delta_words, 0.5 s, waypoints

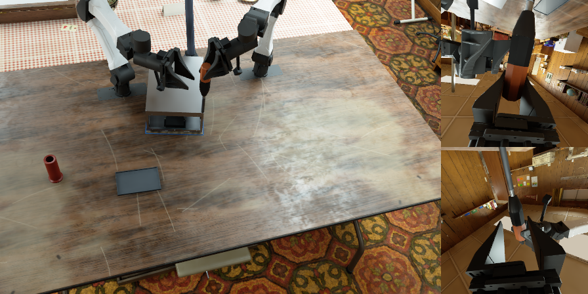R -13 1067 1133, 94 0 -35, 35 0 94, 50. L 38 1004 1113, -86 34 -38, 40 0 -92, 34. Camera 2071, 7 78 63, 100 -9 0

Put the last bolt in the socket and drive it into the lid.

R right 0 L right 0 tipaway 0 close 11
